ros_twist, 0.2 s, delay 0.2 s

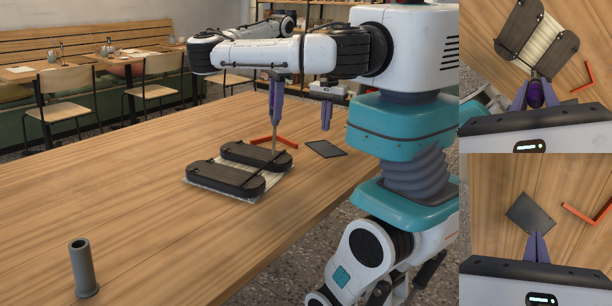R 450 -177 79, 1 -4 -100, 94 35 0, 2. L 377 140 206, 0 0 -100, 94 -35 0, 32. Base. Camera -483 880 565, 76 -51 -40, -55 -83 0

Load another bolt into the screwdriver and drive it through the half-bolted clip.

right_twist: {linear: {x: -0.003, y: 0.071, z: 0.092}, angular: {x: 0.67, y: 0.23, z: 0.04}}
right_gripper: {position: 0.000}
left_twist: {linear: {x: 0.000, y: 0.000, z: 0.000}, angular: {x: 0.00, y: 0.00, z: 0.00}}
left_gripper: {position: 0.000}
cmd_vel: {linear: {x: 0.000, y: 0.000}, angular: {z: 0.00}}
